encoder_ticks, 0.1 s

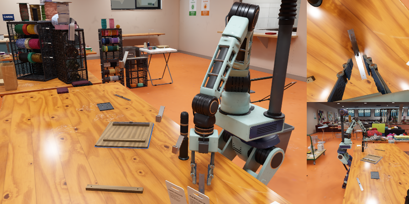R joints -51 33 -20 116 19 34 144, 383 246 52, 0 -1 -100, -81 58 0, 38. Torso joints 304. Base. Camera 891 933 620, -40 -86 -31, -90 43 -2
1462,2420,1822,3373,2262,2438,3689,38,304,0,0,2048

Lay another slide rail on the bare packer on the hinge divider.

1465,2426,1825,3373,2265,2432,3687,18,304,0,0,2048
